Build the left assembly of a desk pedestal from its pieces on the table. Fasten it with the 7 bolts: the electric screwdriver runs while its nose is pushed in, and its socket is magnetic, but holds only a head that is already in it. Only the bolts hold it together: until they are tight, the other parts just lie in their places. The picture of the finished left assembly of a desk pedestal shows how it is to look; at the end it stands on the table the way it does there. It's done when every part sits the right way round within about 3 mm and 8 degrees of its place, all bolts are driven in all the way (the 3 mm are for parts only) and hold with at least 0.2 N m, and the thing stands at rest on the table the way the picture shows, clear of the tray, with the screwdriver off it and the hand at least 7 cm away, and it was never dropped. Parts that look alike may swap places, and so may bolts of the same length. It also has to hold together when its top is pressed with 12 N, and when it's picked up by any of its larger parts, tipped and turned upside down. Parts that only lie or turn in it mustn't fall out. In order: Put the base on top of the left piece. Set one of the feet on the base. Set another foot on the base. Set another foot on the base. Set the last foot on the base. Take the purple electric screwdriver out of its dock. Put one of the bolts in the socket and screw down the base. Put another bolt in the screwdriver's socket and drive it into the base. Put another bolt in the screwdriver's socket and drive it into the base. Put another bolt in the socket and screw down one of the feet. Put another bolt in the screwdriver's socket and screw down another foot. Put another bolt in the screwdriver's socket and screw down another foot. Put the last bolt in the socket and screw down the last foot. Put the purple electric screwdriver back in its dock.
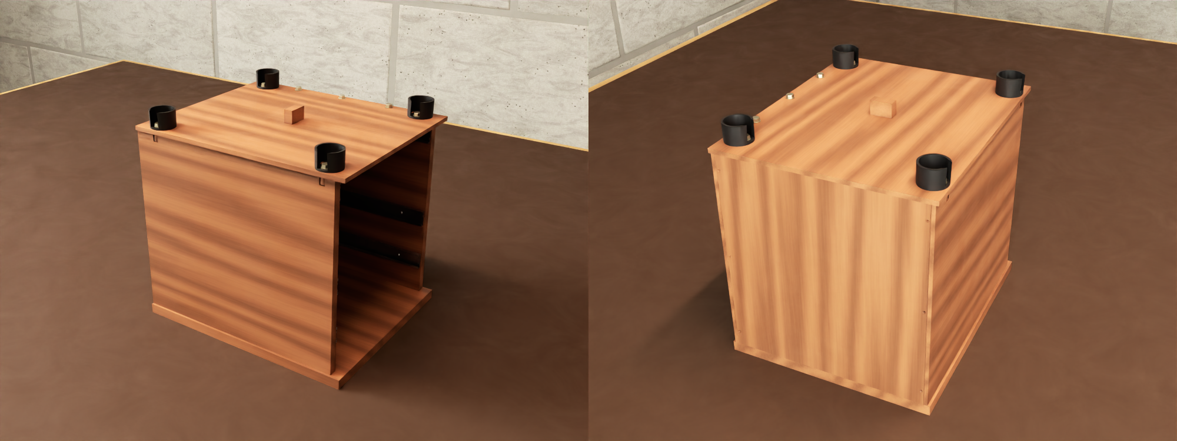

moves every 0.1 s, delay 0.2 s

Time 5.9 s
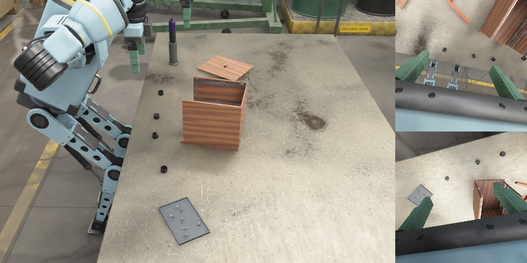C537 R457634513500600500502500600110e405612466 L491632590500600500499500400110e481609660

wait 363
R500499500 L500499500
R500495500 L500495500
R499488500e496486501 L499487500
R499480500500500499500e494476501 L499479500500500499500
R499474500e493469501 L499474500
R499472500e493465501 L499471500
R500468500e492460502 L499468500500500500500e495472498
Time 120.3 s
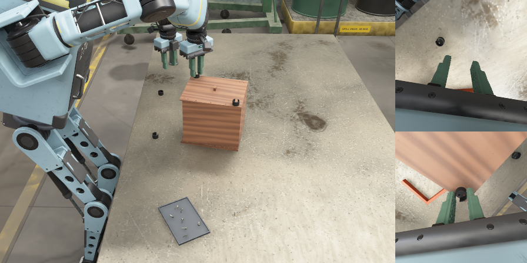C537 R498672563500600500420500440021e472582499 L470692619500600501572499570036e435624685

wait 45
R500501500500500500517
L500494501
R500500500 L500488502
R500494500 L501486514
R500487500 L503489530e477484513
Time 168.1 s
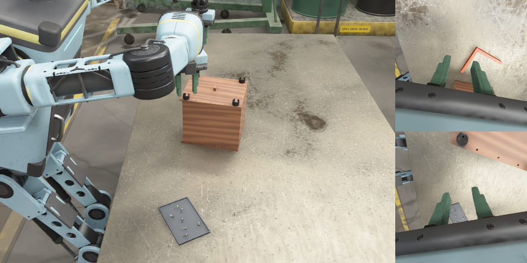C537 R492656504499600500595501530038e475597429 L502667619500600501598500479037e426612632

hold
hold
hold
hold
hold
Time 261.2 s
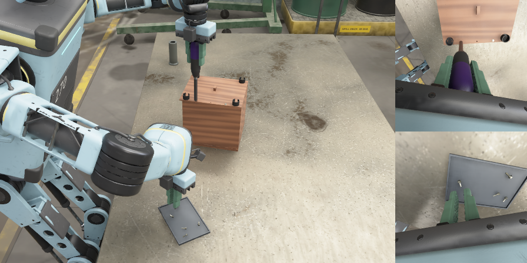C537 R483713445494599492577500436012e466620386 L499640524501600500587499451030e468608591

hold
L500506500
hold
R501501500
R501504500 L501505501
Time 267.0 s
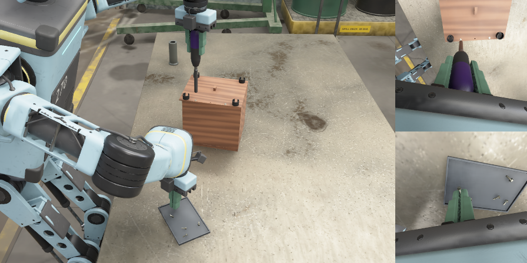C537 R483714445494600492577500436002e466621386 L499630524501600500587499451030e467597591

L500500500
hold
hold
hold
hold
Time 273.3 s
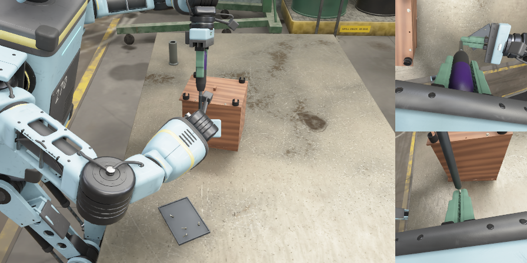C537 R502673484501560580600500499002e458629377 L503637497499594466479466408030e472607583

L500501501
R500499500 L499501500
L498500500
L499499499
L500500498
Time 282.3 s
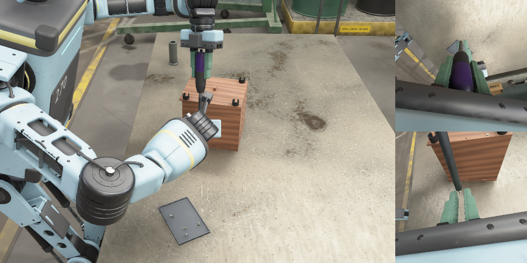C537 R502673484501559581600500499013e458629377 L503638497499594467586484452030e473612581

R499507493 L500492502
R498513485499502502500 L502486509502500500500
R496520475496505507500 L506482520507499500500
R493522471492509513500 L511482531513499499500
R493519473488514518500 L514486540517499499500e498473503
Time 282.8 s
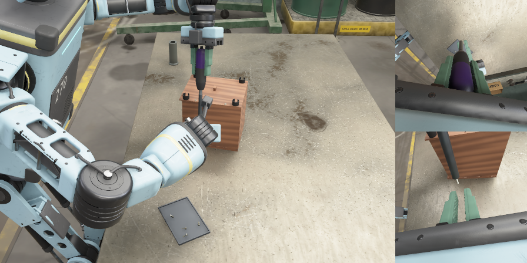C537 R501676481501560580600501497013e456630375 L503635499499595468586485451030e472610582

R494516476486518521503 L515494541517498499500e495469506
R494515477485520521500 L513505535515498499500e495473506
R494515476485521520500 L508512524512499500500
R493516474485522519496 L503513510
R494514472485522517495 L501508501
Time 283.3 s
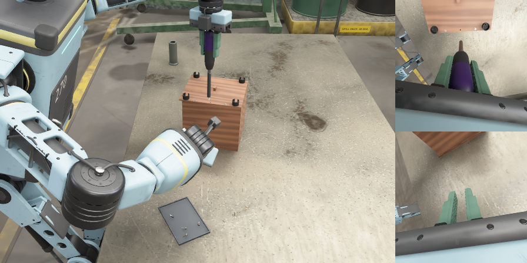C537 R498687467499576565590529467016e455624371 L510630518500600495587497451030e471596584

R492515472484523516500e502485499
R492515472484524515500
R492514472484525513500 L500499500500500499500
R493515472484526512500
R493515474483526511500
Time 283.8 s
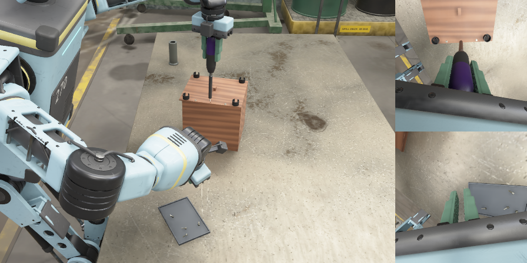C537 R494695452495591542554537425011e456617370 L510635521500600500588500452030e471597585

R493515476483526509500
R494514477483527507500e507494508
R494515477484525506500
R494519475487521504500
R494521478490515502500
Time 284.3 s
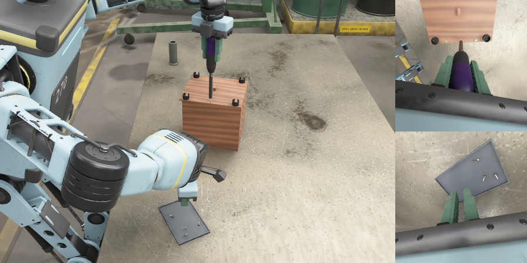C537 R490703437492599515504515401011e458614372 L510635521501600500588499452030e471597585

R496519487495507501500
R498513496
R499506499
hold
hold
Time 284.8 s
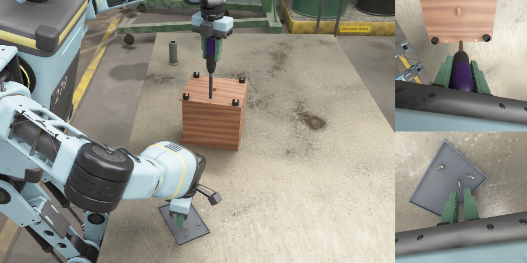C537 R488713429489599502481500402011e458617373 L510635521501600500588499452030e471597585

hold
hold
hold
hold
hold
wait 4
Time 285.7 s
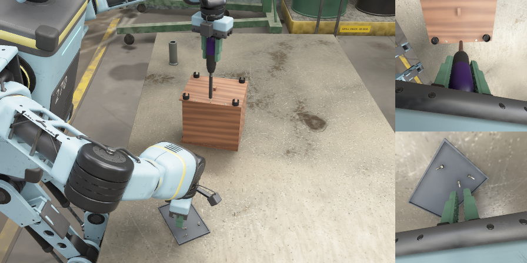C537 R488713429490599502481500402011e458617373 L510635521501600500588499452030e471597585

hold
hold
hold
hold
hold
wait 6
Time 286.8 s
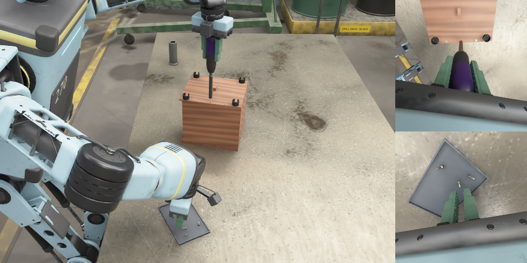C537 R488713429490599502481500402011e458617373 L510635521501600500588499452030e471597585

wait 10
L500500500
L500501500
L499502500
L499503500
L500502500
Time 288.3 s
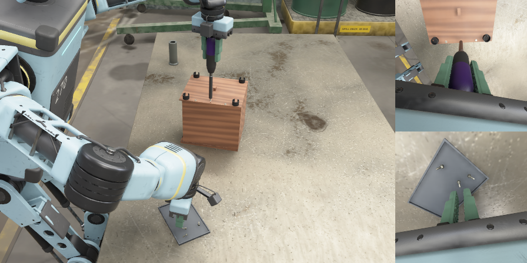C537 R488713429490599502481500402011e458617373 L511635521501600500588499452030e471597585

hold
L500500500
L500500501
L499501501
L498501500
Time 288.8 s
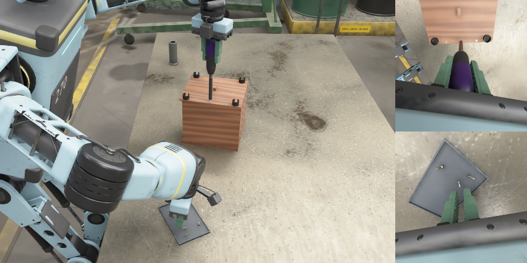C537 R488713429490599502481500402011e458617373 L510636521501600500588499452030e471598585

L499500498
L500500498
L501500499
L502500500
hold
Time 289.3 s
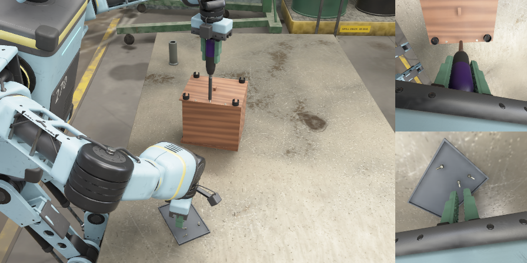C537 R488713429490599502481500402011e458617373 L510636521501600500588500452030e471598585

L500499501
L499499501
hold
L499500500
hold
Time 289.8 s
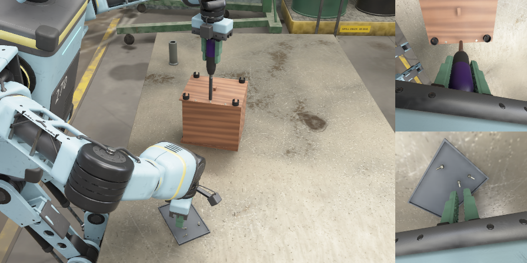C537 R488713429490599502481500402011e458617373 L510636521501600500587499452030e471598585

hold
hold
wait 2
Le504518495
hold
hold
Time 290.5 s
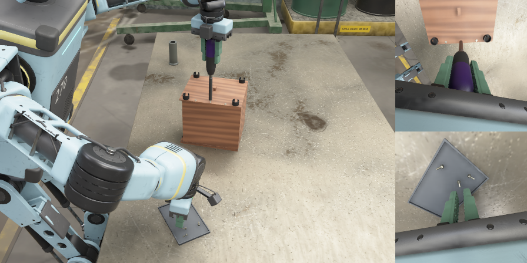C537 R488713429490599502481500402011e458617373 L510636521501600500588499452030e471598585

L500499500
hold
L500499500501500501500
hold
hold
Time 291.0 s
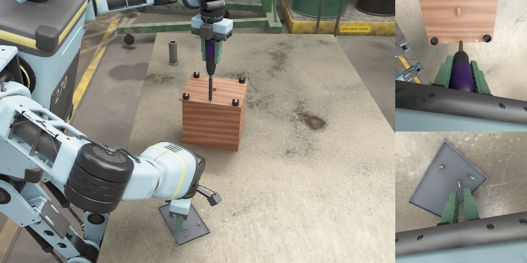C537 R488713429490599502481500402011e458617373 L510637521501600500588499452030e471603584

hold
hold
hold
hold
hold
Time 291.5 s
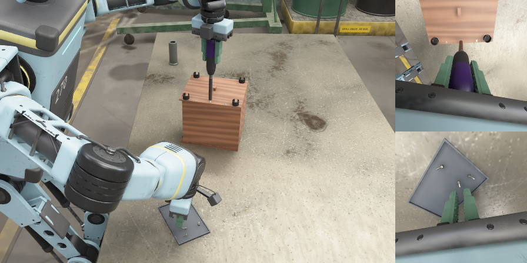C537 R488713429490599502481500402011e458617373 L510637521500600500588500452030e472603584

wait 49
L500500500
hold
L500500500
L500500500
L500501501
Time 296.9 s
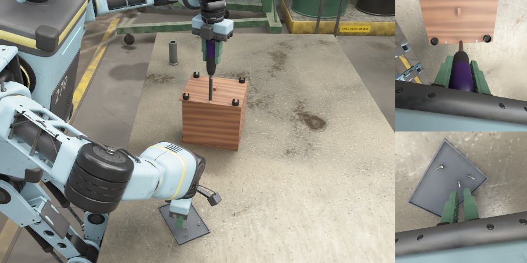C537 R488713429490599502481500402011e458617373 L511637521500600500588500452030e472603584

L499501501
L498500501
L498499499
L499500498
L500500498
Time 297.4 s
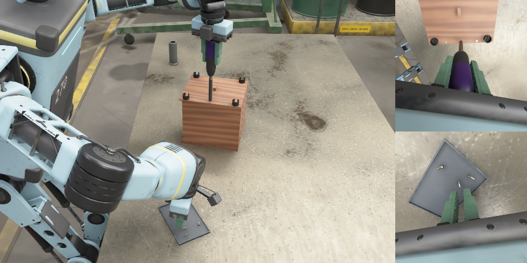C537 R488713429490599502481500402011e458617373 L510637521501600500588500452030e472603584

L502500500
hold
L500500501
L499500501
L499501501
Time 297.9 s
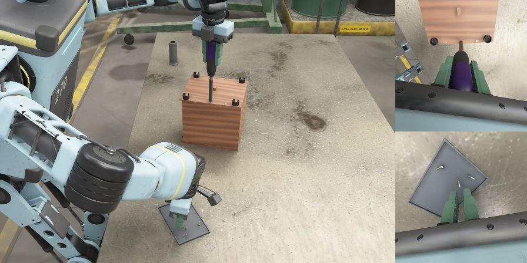C537 R488713429490599502481500402011e458617373 L511638521500600501588500452030e472603583

hold
hold
hold
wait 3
Le501511498
hold
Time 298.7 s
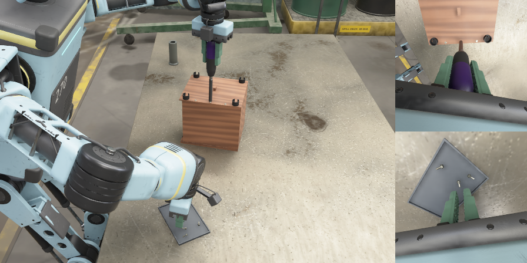C537 R488713428490599502481500402011e458617373 L511638521500600500588500452030e472604584

hold
hold
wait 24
L500503500
L500504500
L500504500
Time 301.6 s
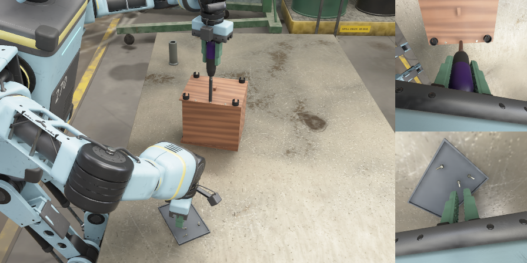C537 R488713428490599502481500402011e458617373 L511638521500600500588500452030e472606583

L500504500
hold
L500505500
hold
hold
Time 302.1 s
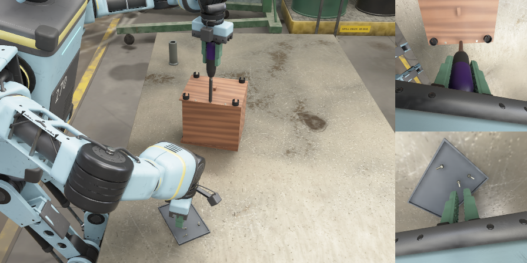C537 R488713428490599502481500402011e458617373 L511638521500600500588500452030e472606583

L500504501
L500505501
hold
hold
hold
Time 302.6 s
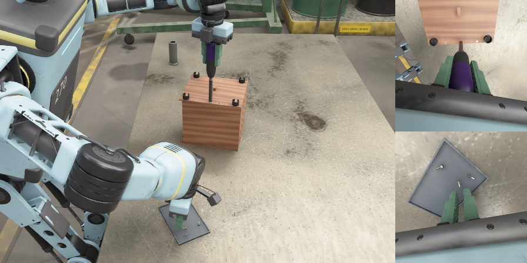C537 R488713428490599502481500402011e458617373 L511639521501600500588500452030e472607583

hold
hold
hold
Le500507500
L500505500
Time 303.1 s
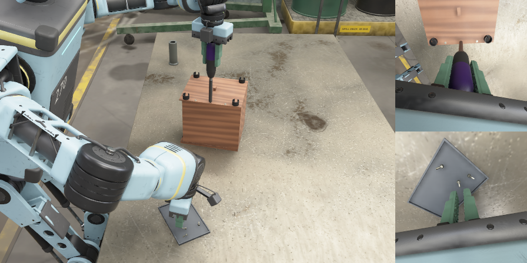C537 R488713428490599502481500402011e458617373 L511639521500600500588500452030e472607583

hold
hold
hold
L500505501
hold
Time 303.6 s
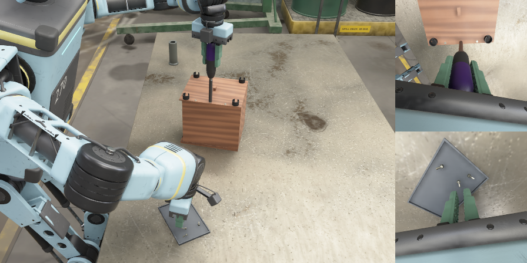C537 R488713428490599502481500402011e458617373 L511639521501600500588500452030e472607583

hold
hold
hold
L500505500
hold
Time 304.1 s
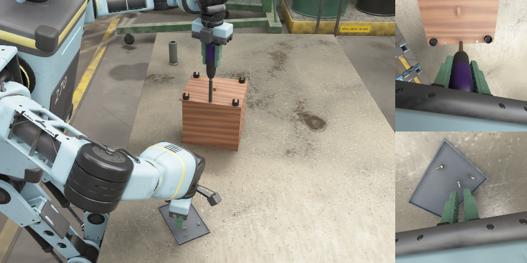C537 R488713428490599502481500402011e458617373 L510639521501600500588500452030e472608583

hold
hold
hold
hold
hold
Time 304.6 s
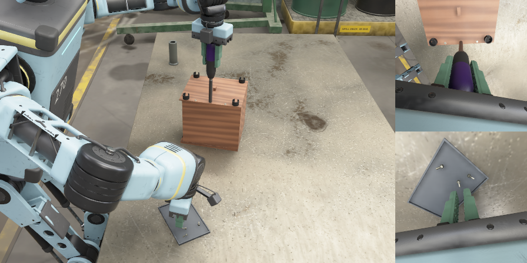C537 R488713428490599502481500402011e458617373 L510640521501600500588500452030e472608583

L500505501
hold
hold
hold
R501501501500501500500 L500505500
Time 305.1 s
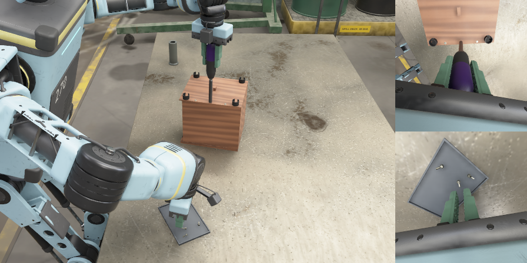C537 R488713428490599502481500402011e458617373 L510640521501600500588500452030e472608583

R501503501500503500500
R501505501500503500500
R501506500500503500500
R501506500500503500500
R501505500
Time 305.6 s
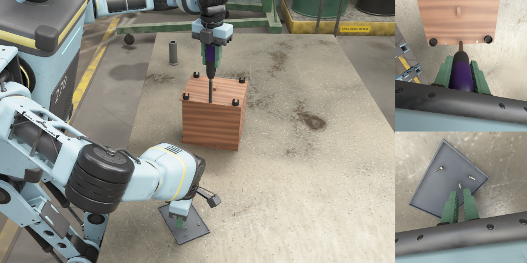C537 R488715429490599503478500403011e458618373 L510640521501600500588500452030e472608583

R501505500
R500505500
R500505500 L500505500
R500504500
hold
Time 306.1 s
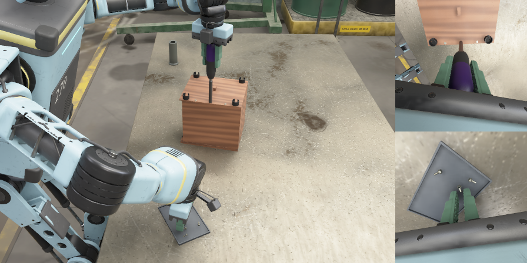C537 R488718429490599503475500403011e458620374 L510640521501600500588500452030e472608583

R501502500
hold
R500502500
hold
R500500500
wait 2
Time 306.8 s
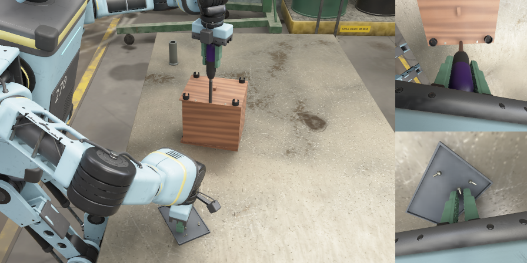C537 R488719429490599503475500403011e459620374 L510640521501600500588500452030e472608583

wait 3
R501500500500500500496
hold
R500501500
R500501500500500500497
hold
hold
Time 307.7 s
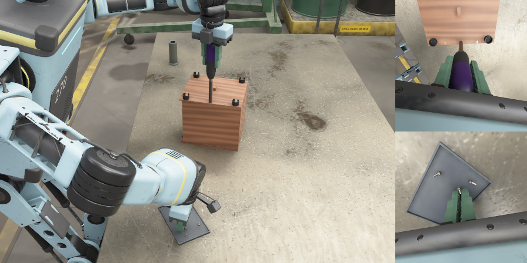C537 R488719429490599503475500403002e458620374 L510640521501600500588500452030e472608583

hold
hold
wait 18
R500499500 L500501501
R500495500 L500483500e499479502
R501490500 L499467500e497461501
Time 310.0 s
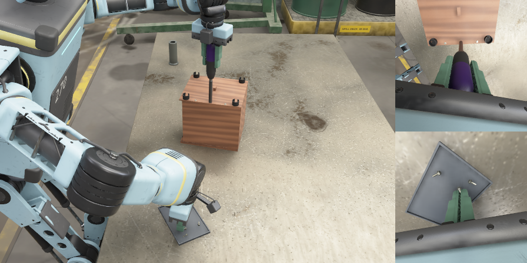C537 R488719429490599503475500403002e458620374 L510640521501600500588500452030e472608583

R500485500 L499468500e496466500
R499484500 L500483500
R498493500 L501497500
hold
hold
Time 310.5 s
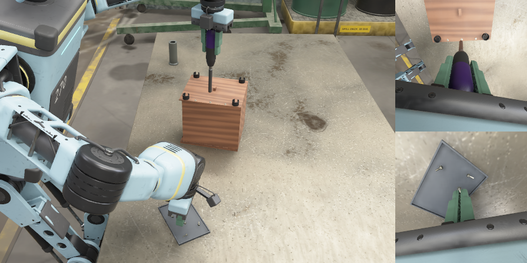C537 R488712429490599503475500403002e458617373 L510629521500600501588500452030e471596583

hold
hold
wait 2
R500500500
hold
hold
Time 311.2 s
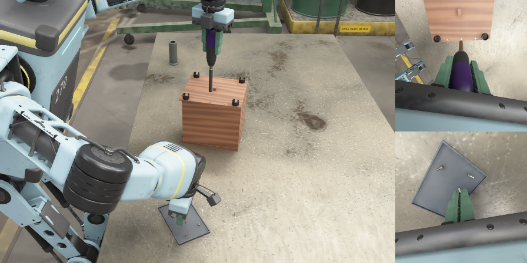C537 R488712429490599503475500403002e458617373 L511629521500600501588500452030e471595583

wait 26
R500500501 L499499500
R501495504 L499497498499502499500e498494502
R502490508501498500500 L498495495498505499500e498490501
R504486515505492499500 L496495491496512500500e498490501
R506484521509485497500 L495497489494520500500
R507483523513479496500 L494498487493524499500
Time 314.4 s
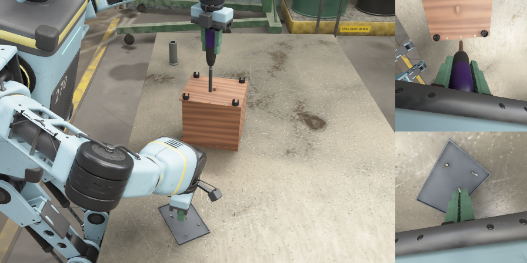C537 R489710431490599504478502402002e458616373 L510628519501600499584499446030e471593583

R506485523516475494500 L493499484493527498500
R506486522516474492500 L493501483492528497500
R506485523516473491500 L493501483492528497500
R506484524516473490500 L493502485492527496500
R507484525516474488500 L493504484492527495500
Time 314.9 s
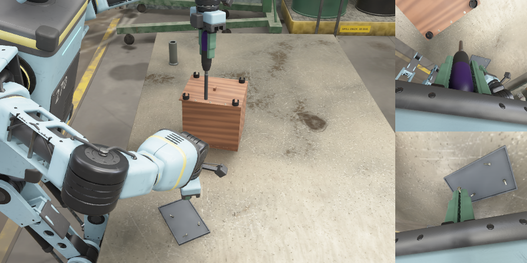C537 R492701444494596526523527406002e457616371 L506628511500599485549487414030e471595584

R507483525516475486500e497504498 L494505485492527494500
R506483525516476486500 L494505484492527493500
R507482525515477484500 L495506485492525493500
R506483525515477482500 L495507485493523493500
R505483524515478481500 L496507487496515495500
